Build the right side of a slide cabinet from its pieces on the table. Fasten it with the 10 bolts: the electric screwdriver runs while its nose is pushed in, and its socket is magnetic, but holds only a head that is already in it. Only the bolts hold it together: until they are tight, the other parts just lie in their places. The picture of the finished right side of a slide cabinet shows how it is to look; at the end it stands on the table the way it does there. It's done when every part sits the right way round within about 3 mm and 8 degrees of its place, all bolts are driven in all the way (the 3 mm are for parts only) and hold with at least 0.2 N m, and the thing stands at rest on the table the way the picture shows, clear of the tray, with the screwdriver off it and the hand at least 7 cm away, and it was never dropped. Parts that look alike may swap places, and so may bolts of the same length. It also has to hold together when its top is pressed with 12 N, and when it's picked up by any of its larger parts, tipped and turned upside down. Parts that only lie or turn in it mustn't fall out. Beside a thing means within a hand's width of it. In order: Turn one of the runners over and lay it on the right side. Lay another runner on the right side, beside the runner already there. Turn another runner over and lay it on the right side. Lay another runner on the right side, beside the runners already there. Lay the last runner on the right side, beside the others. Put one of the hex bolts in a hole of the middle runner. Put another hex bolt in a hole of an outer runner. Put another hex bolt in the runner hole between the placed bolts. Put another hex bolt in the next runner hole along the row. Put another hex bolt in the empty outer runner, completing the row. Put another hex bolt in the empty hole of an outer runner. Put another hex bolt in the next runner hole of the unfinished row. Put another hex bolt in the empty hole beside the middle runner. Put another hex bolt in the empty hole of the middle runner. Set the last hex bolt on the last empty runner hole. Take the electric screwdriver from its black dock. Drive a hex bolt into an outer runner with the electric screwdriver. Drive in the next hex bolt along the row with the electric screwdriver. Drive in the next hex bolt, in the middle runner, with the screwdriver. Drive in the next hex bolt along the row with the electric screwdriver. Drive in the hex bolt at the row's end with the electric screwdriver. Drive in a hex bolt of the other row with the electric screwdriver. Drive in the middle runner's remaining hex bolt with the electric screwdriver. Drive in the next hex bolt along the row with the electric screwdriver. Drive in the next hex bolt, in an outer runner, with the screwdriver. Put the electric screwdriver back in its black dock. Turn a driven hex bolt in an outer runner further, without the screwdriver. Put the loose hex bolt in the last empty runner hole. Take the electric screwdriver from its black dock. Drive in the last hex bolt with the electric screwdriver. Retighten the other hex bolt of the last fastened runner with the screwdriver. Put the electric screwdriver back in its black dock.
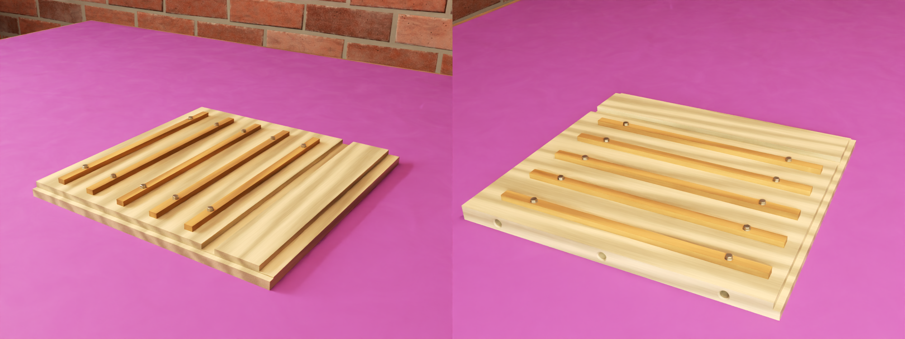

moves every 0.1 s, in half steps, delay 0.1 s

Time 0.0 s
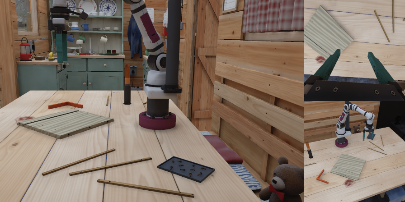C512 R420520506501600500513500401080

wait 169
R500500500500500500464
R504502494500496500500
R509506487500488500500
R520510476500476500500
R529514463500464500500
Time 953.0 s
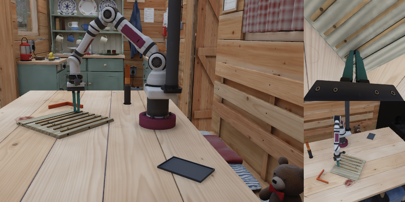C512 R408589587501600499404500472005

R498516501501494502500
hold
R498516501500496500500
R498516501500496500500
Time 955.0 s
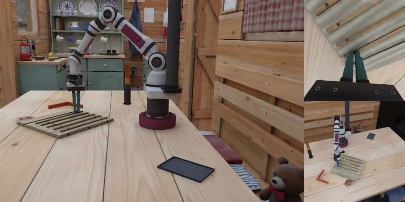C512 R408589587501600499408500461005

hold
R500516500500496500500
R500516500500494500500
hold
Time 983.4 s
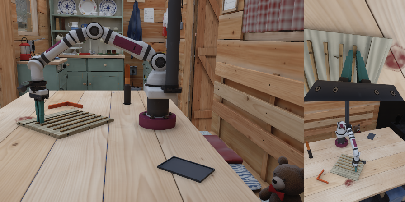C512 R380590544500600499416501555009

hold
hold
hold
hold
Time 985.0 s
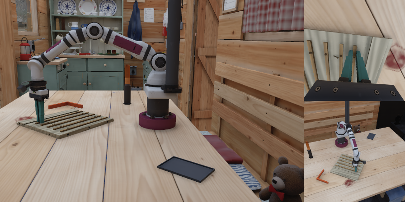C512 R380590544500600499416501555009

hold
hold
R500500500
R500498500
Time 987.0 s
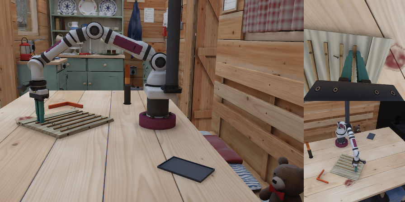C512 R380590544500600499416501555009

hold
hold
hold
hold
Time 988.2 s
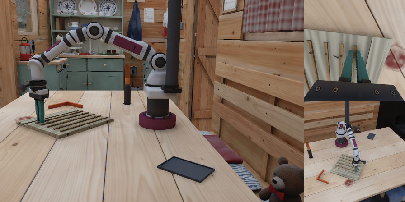C512 R380590544500600499416501555009

hold
hold
hold
hold
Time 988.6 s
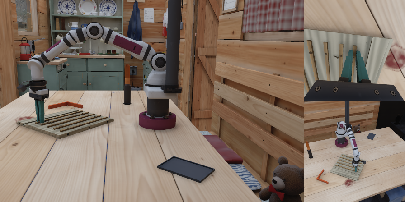C512 R380590544500600499416501555009

hold
hold
hold
hold
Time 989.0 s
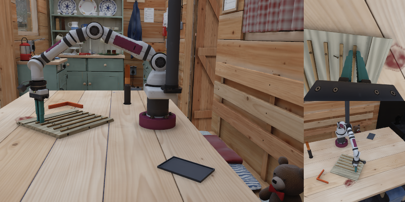C512 R380590544500600499416501555009

hold
hold
hold
hold
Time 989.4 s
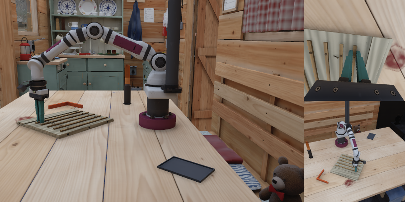C512 R380590544500600499416501555009

hold
hold
hold
hold
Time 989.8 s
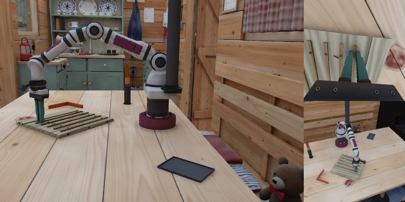C512 R380590544500600499416501555009

hold
hold
hold
hold
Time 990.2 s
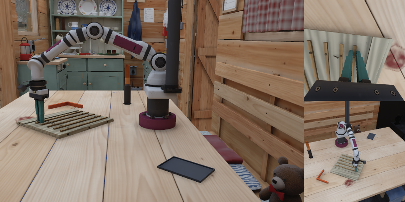C512 R380590544500600499416501555009

hold
hold
hold
R500498500
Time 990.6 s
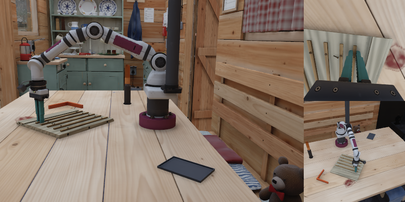C512 R380590544500600499416501555009

R500500500
R500502500
hold
hold
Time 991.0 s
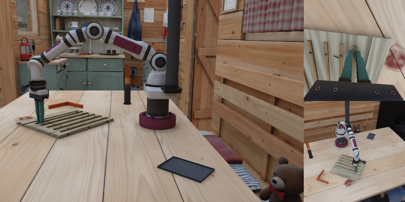C512 R380590544500600499416501555009

R502502499501500502515
R502502499501500502509
hold
hold
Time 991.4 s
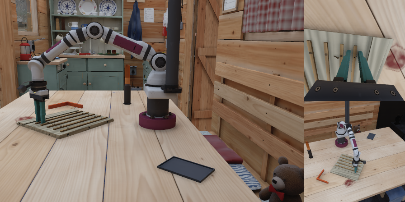C512 R380591544500600499416500554024

hold
hold
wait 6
R498496501
R498492501
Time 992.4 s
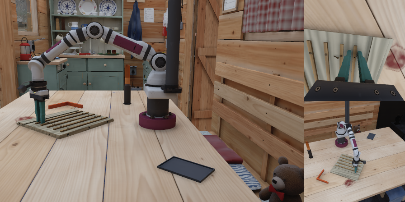C512 R380591544499600499416500555018

R502486504
R506480508500500500494
R514478522500502500500
R526482539499504498500
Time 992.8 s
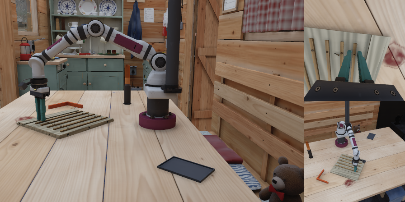C512 R380587545499600499416500555012

R538486560499506498500
R548492577500510500500
R554498585502510499500
R558500588501510497500
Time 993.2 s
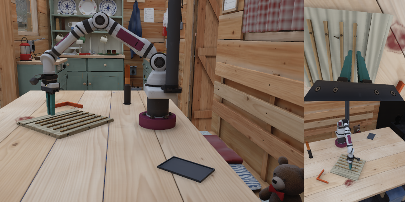C512 R389585558499600499419500559012

R560500587501510497500
R560498587501510497500
R554502581501510497500
R549506574502508499500
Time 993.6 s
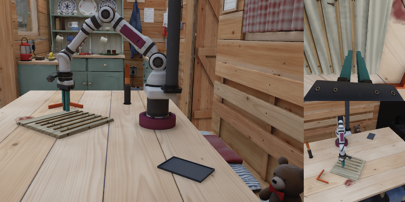C512 R400584576499600498424500565012

R539508557502506499500
R526510539
R514510520501502497500
R508508507
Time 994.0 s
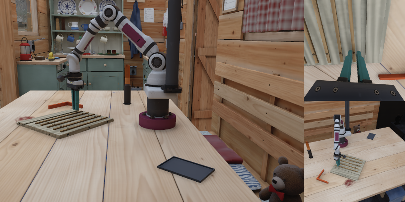C512 R407586587499600498426500567012

R503504501
hold
hold
hold
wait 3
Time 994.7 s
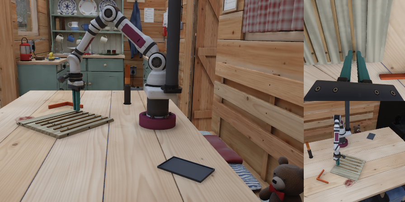C512 R408587587500600499426501568012

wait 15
R500504500500500500503
R499510498
R499512498500502500495
hold
R502502499
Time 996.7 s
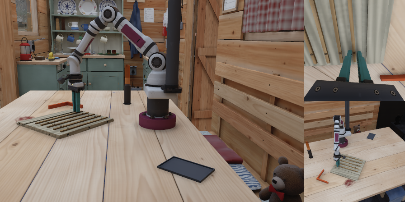C512 R408589587500600499427501568015

hold
hold
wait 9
R498498501
hold
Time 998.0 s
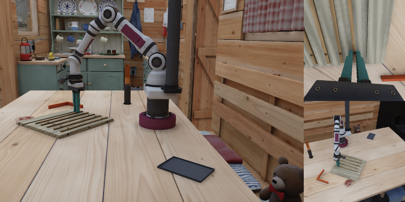C512 R408589587500600499427501568009

R500500500
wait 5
R500500500500500500491
hold
hold
hold
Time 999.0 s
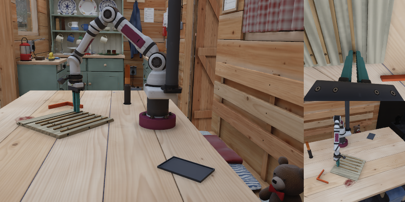C512 R408589587500600499427501568005

hold
hold
hold
hold
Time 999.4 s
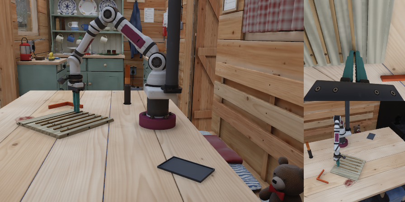C512 R408589587500600499427501568005

hold
hold
hold
hold
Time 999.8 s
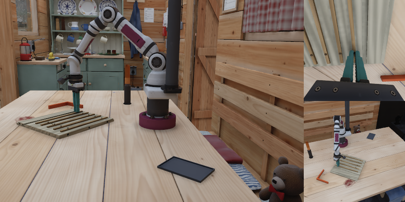C512 R408589587500600499427501568005

hold
hold
hold
hold
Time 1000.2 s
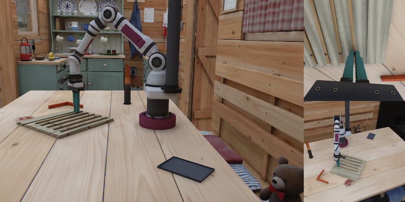C512 R408589587500600499427501568005

hold
R500500500501498502500
R500502500501496502500
R500506500500494500500
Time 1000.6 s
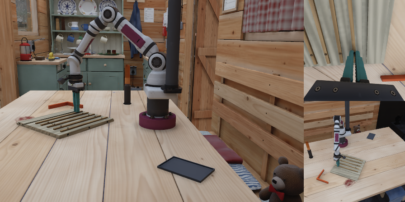C512 R408589587499600499426500568005

R500508500499492498500
R500510500500492500500
R500512500500494500500
R500514500500494500500
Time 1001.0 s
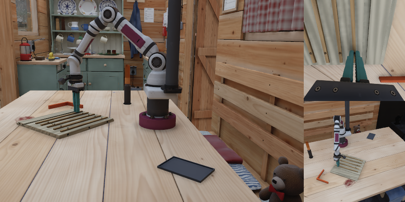C512 R408589587500600499423500564005

R500516500500494500500
hold
R500516500500496500500
hold
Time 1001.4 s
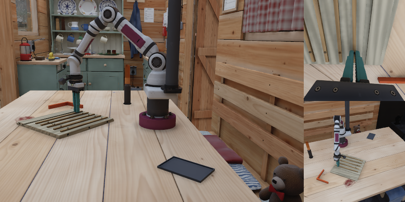C512 R408589587500600499421500562005

hold
R500516500500498500500
R500516500500496500500
hold
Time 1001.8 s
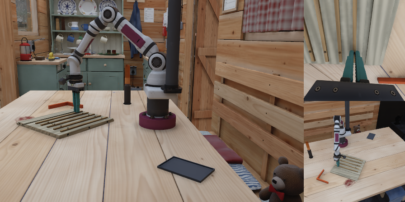C512 R408589587500600499421500561005

hold
R500516500500498500500
R499516498500496500500
hold
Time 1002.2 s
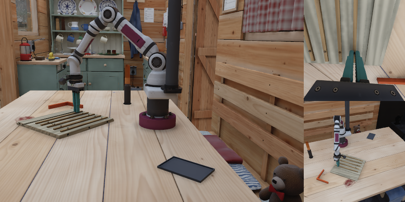C512 R408589587500600499420500560005

hold
R499516498500498500500
R499516498500496500500
hold
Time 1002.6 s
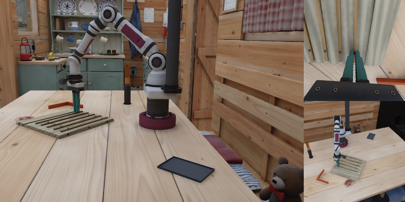C512 R408589587500600499419500559005

hold
R499516498500496500500
R500516500
hold
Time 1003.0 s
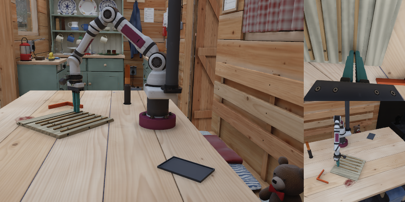C512 R408589587500600499418500557005

R500516500500498500500
R500516500500496500500
hold
hold
